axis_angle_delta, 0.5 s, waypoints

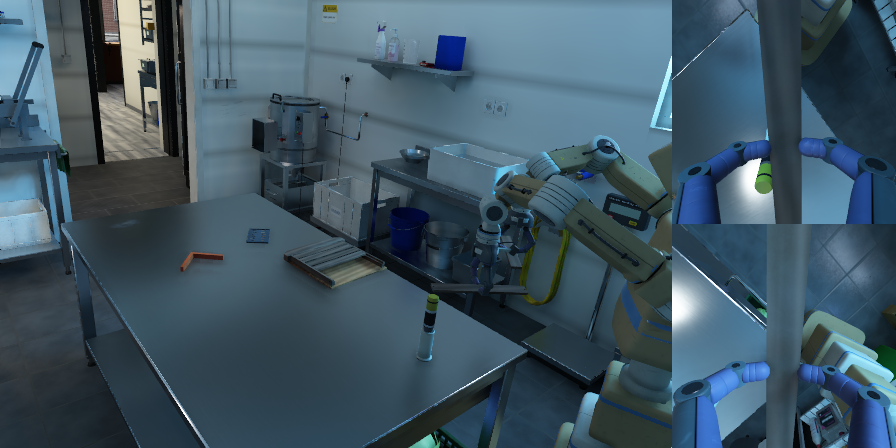R 447 -150 255, 0 1 -100, -92 -39 -1, 25, tips 0 -22 130, 0 20 130. L 448 166 253, -1 0 -100, -61 79 0, 25, tips 0 22 130, 0 -20 130. Base. Camera 147 1402 894, 49 -79 -37, -83 -55 7

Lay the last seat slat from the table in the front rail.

right position: 0.0 0.0 0.0; gripper: 1.0; thumb: 0.0 0.9 -0.5; index: 0.0 -1.4 -0.7
left position: 0.0 0.0 0.0; rotation: -0.92 0.01 -0.39 0.1; gripper: 1.1; thumb: 0.0 -1.0 -0.6; index: 0.0 1.5 -0.8
base: 1.2 -7.9 10.4
